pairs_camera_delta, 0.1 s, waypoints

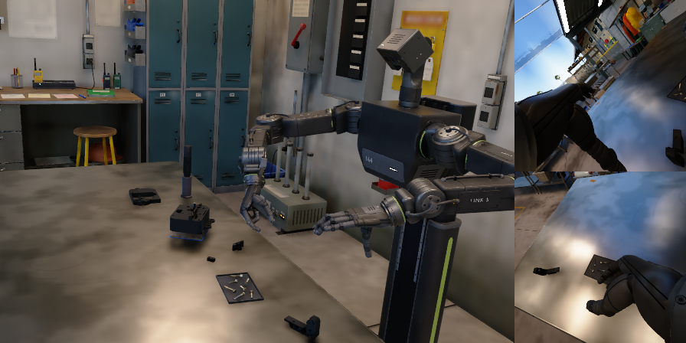R 19 146 1395, 59 77 -23, -80 54 -25, 21, tips 12 16 105, 13 62 105, 5 37 63, -8 34 55, -18 33 50. L 180 158 1077, -48 85 22, 87 44 21, 81, tips 12 28 93, 18 -106 93, 3 -106 95, -10 -106 92, -25 -102 73. Base. Camera 699, 6 -96 -28

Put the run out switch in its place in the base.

R: position x=-40 y=+17 z=+29 rotation rx=+10.3 ry=+7.3 rz=+10.5 grip=-1 thumb thumb_x=+0 thumb_y=+0 thumb_z=+0 index index_x=+0 index_y=+0 index_z=+0 middle middle_x=+0 middle_y=+0 middle_z=+0 ring ring_x=+0 ring_y=+0 ring_z=+0 little little_x=+0 little_y=+0 little_z=+0 | L: position x=+0 y=+0 z=+0 rotation rx=-0.1 ry=+0.1 rz=-0.1 thumb thumb_x=+0 thumb_y=+0 thumb_z=+0 index index_x=+0 index_y=+0 index_z=+1 middle middle_x=+0 middle_y=-1 middle_z=-1 ring ring_x=+0 ring_y=+0 ring_z=+0 little little_x=+0 little_y=-1 little_z=+0 | base forward=+0 left=+0 turn_left=+0.0
